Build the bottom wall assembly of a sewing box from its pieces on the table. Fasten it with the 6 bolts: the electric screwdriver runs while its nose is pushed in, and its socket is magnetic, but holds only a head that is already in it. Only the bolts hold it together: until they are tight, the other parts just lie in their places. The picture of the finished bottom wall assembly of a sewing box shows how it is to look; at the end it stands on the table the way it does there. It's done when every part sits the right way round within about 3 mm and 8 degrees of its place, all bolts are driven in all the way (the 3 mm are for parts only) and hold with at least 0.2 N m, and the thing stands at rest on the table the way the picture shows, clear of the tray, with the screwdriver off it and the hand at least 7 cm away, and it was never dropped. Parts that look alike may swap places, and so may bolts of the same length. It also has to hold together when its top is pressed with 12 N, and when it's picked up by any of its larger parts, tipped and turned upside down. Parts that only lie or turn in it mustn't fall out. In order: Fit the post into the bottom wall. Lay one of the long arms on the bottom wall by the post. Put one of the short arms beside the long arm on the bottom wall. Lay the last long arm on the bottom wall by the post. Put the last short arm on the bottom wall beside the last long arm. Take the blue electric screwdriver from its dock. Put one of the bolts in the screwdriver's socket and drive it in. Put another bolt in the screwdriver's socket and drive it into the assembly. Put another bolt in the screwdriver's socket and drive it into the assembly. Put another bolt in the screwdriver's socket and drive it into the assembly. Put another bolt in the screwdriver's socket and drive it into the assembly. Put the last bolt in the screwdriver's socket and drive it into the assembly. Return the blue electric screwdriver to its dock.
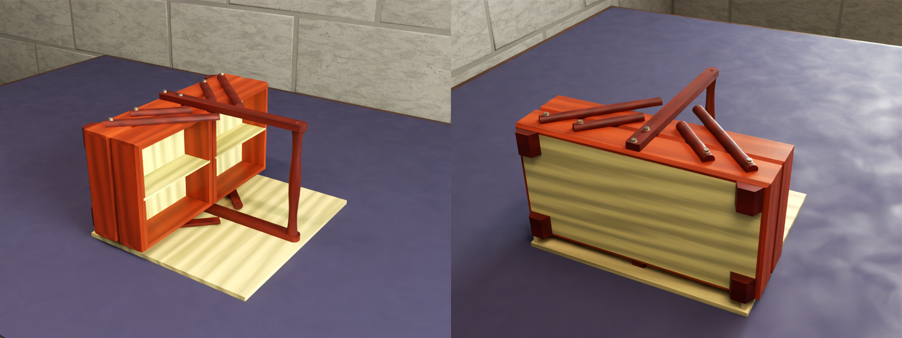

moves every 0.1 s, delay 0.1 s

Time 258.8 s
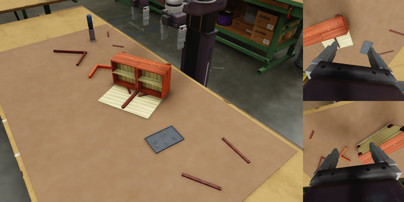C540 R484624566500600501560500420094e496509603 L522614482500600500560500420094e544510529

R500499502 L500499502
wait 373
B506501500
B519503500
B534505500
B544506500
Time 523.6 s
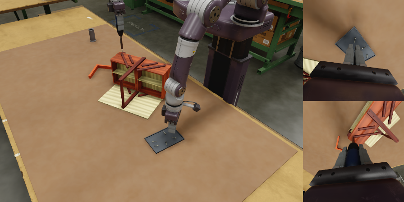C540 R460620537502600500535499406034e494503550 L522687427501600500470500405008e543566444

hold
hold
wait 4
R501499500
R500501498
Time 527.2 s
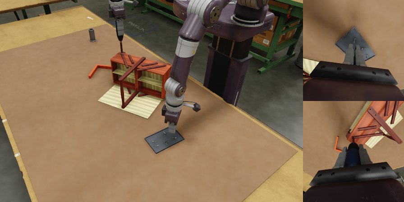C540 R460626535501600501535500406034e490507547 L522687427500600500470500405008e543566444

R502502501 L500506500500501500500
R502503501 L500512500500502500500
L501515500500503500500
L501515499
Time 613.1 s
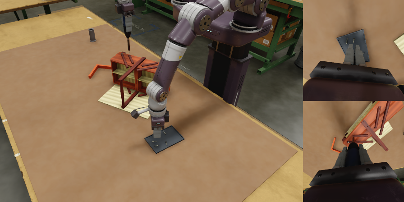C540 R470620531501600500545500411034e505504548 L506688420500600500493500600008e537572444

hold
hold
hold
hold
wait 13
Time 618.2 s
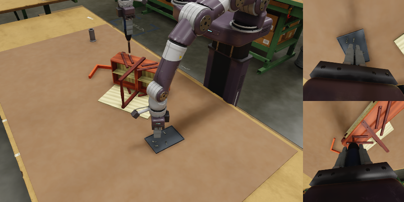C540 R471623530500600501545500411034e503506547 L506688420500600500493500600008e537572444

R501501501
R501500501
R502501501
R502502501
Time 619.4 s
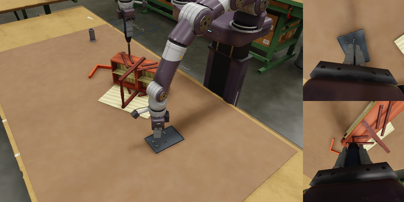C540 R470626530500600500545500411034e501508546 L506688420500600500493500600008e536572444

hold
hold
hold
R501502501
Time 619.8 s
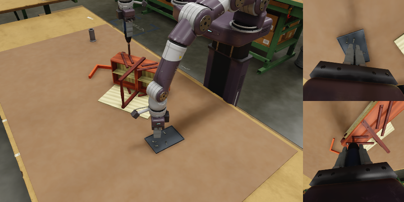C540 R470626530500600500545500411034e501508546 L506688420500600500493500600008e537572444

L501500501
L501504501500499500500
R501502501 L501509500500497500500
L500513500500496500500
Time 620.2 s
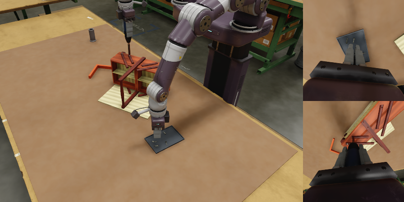C540 R470626530500600500545500411034e501508546 L506689420500600500493500600008e537573444

R501502501 L501514501499497500500
L500512501499498500500
R501502501 L500509500
L500507500
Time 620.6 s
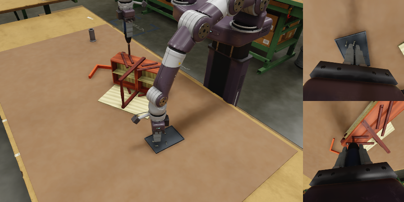C540 R470626530500600500545500411034e501508546 L506694420501600500488500599008e536579444

L501505501
R501502501 L500502501
hold
hold
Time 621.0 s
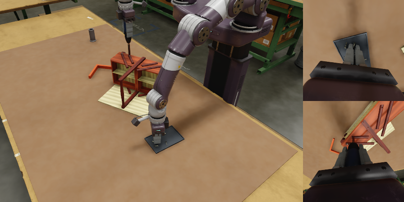C540 R470626530500600500545500411034e501508546 L506697420501600500488500599008e537582444

R501502501
hold
R501502501
L501500501
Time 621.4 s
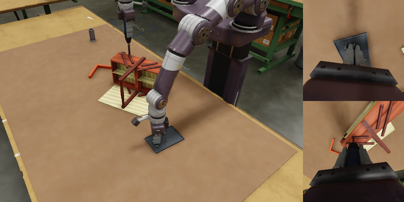C540 R470626530500600500545500411034e500508546 L506697420501600500488500599008e537582444

R501502501
L501500500
R501502501
hold
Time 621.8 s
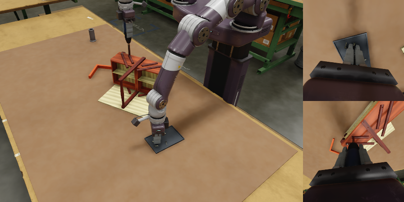C540 R470627530500600500545500411034e500508546 L506697420501600500488500599008e537582444

R501503501 L501499501
hold
hold
L500499501500500500503
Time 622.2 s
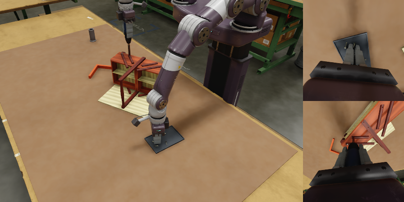C540 R470627530500600500545500411034e500508546 L506697420501600500488500599008e537582444

L500499500500500500503
L501499500500500500496
hold
R501502501
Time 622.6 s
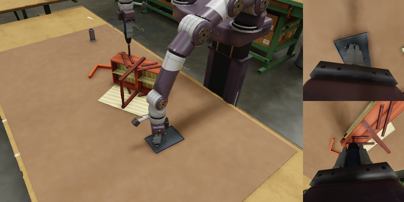C540 R470627530500600500545500411034e500508546 L506697420501600500488500599004e537582444

L499500501
L497500501
R501503501
hold
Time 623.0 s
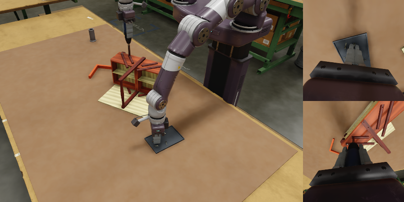C540 R470627530500600500545500411034e500509546 L506698420501600500488500599004e537583444

L500499500
hold
hold
L500499501500500500495
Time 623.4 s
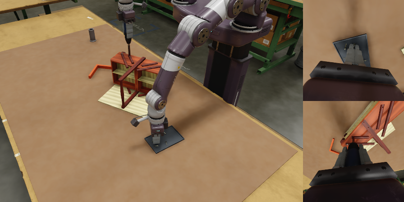C540 R470627530500600500545500411034e500509546 L505698420501600500488500599004e537583444

R501500501
R501496501
R501496501
hold
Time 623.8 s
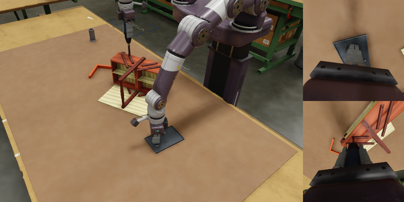C540 R470626530500600500545500411034e501508546 L505698420501600500488500599002e536583444

hold
hold
hold
hold
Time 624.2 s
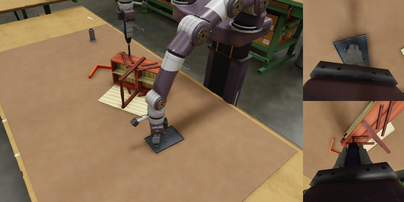C540 R470626530500600500545500411034e501508546 L505698420501600500488500599002e536583444

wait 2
R501496501
R501490501
R502483499
R503480497499499501500
R504483488497495505500 L501495500
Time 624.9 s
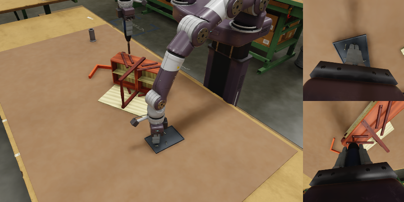C540 R470623530500600500545500411034e503506547 L505698420501600500488500599002e536583444

R508493470493489511500 L501486501
R511501456490485516500 L502475500500502500500
R513503449487483518500 L504464496500507500500
R514502448485483518500 L507457492501515500500
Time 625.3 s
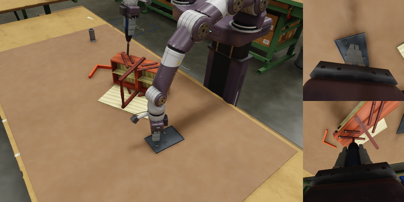C540 R473620519486599491557500418034e510503545 L505692420500600499489501599002e536577444

R517501448485484517500 L511457488501525499500
R522501446484485515500 L513460485500531499500
R525501448482484514500 L514462484500534499500
R527501451482484513500 L515463483500534499500
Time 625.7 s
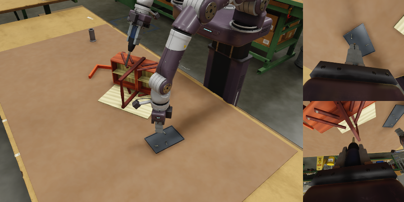C540 R480622494466586461576501435034e516508534 L509673414500600499528501596002e541557441

R530500454482485511500 L515462484500534499500
R533500457482485510500 L515462484501534499500
R537500460481485509500 L515462484501535499500
R540501463481485508500 L514462484500535499500
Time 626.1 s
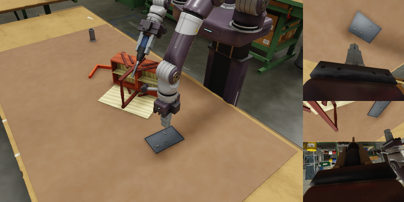C540 R493623474465566434588500453034e520518522 L515657407500600500571501570002e547544439

R542501465481485508500 L514462484500534499500
R543500466481486507500 L514461484500534499500
R543499466480486505500 L514461485500534500500
R543499468481486504500 L513464489500532500500
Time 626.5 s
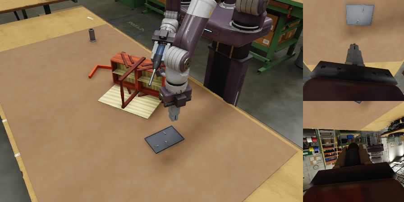C540 R511623458475541413596500472034e527533511 L521641400500600499596501527002e554533439

R542500470482488504500 L511470498500526499500
R536500475484490503500 L508477509500519499500
R526499483488493502500 L506486522500510499500
R515498491493496501500 L504491528500504499500
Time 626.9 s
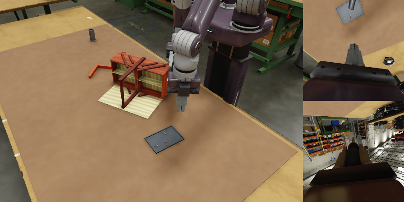C540 R525624446487520403599500487034e533544505 L525630399499600499600501494002e558527441

R506498498497498500500 L502494524
L501497517
L501499508
R500499501499500500500
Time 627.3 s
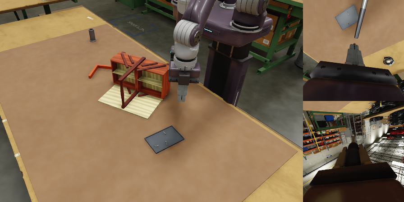C540 R529623444491514401600500491034e535547503 L526628408500600499600500491002e558522446

hold
hold
hold
hold
hold
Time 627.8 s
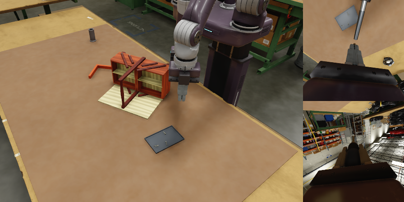C540 R529624444491513401600500491034e535547503 L526628409500600499600500491002e558522446

hold
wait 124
L500499504501500500500
L501499508502500500500
L501499510
